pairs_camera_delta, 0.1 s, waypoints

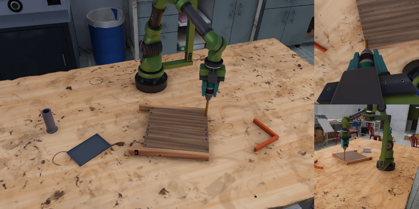R 212 -49 1147, 0 78 63, -99 -7 9, 35. Camera 857, 0 -77 -64

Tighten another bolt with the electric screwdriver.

position x=+0 y=+2 z=+2 rotation rx=-0.2 ry=-0.2 rz=+0.2 grip=-35
